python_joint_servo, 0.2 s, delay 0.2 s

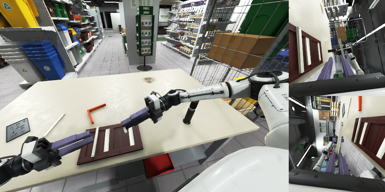R joints 89 66 -116 109 1 46 -17, 397 -83 187, -1 98 -17, -13 -17 -98, 12. L joints 55 55 -82 91 -6 54 -25, 441 66 145, 0 -100 -1, 0 -1 100, 34. Torso joints 305. Base. Head -28 38. Camera 146 -40 527, 70 -37 -61, -47 -88 0
right.servo_j([1.562, 1.144, -2.017, 1.896, 0.020, 0.798, -0.301])
right.gripper.move(0.012)
left.servo_j([0.961, 0.957, -1.440, 1.590, -0.107, 0.938, -0.442])
left.gripper.move(0.034)
torso.move(0.305)
base.move(0.000, 0.000, 0.000)
head.move(-0.487, 0.662)

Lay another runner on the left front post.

right.servo_j([1.230, 0.941, -1.851, 1.800, 0.226, 0.732, -0.718])
right.gripper.move(0.000)
left.servo_j([0.977, 0.917, -1.466, 1.605, -0.083, 0.886, -0.455])
